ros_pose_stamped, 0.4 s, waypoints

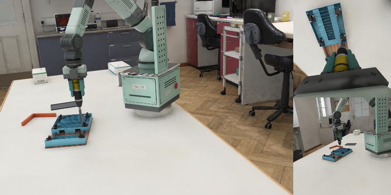R 173 361 952, 0 1 -100, -85 -53 0, 34. Camera -783 1411 1347, 48 -83 -30, -87 -48 -6
pose: {position: {x: 0.1729, y: 0.3609, z: 0.9523}, orientation: {x: -0.874, y: 0.485, z: 0.002, w: 0.002}}
gripper: {position: 0.0338}

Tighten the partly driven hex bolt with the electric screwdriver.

pose: {position: {x: 0.1778, y: 0.3570, z: 0.9480}, orientation: {x: -0.874, y: 0.485, z: 0.002, w: 0.002}}
gripper: {position: 0.0005}
